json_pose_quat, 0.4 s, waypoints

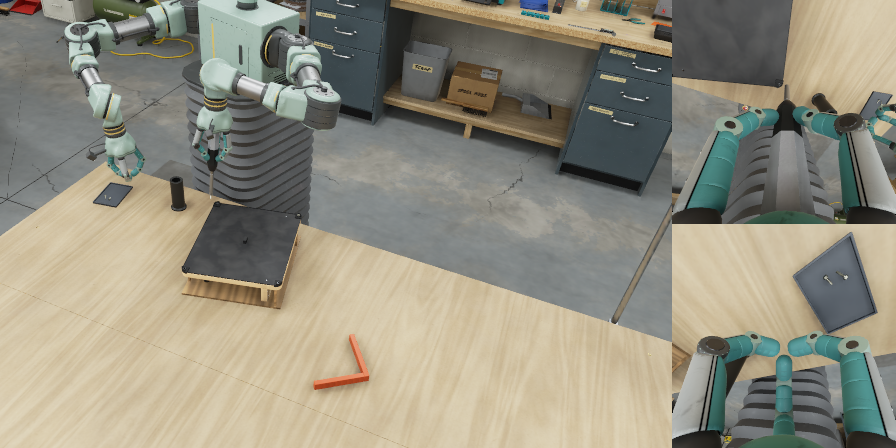R 477 -61 91, -7 14 -99, -63 -78 -7, 11, tips 0 -14 133, 12 6 133, -11 7 133. L 391 228 261, 4 -5 -100, 92 -38 6, 22, tips 0 20 145, 12 -8 146, -19 -12 146. Base. Camera 1358 1321 1162, -65 -45 -61, -61 79 8
{"right": {"position": [0.477, -0.061, 0.091], "rotation": [0.054, -0.941, 0.330, 0.054], "gripper": 0.011, "thumb": [0.000, -0.014, 0.133], "index": [0.012, 0.006, 0.133], "middle": [-0.011, 0.007, 0.133]}, "left": {"position": [0.391, 0.228, 0.261], "rotation": [0.035, 0.831, 0.555, 0.003], "gripper": 0.022, "thumb": [0.000, 0.020, 0.145], "index": [0.012, -0.008, 0.146], "middle": [-0.019, -0.012, 0.146]}, "base": [0.000, 0.000, 0.000]}

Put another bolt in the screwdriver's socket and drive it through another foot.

{"right": {"position": [0.499, -0.092, 0.074], "rotation": [0.017, -0.749, 0.661, 0.042], "thumb": [0.000, -0.013, 0.133], "index": [0.011, 0.006, 0.133]}, "left": {"position": [0.385, 0.224, 0.251], "rotation": [-0.009, 0.820, 0.572, 0.010], "gripper": 0.007, "thumb": [-0.001, 0.006, 0.139], "index": [-0.011, 0.000, 0.131], "middle": [0.007, 0.003, 0.129]}}
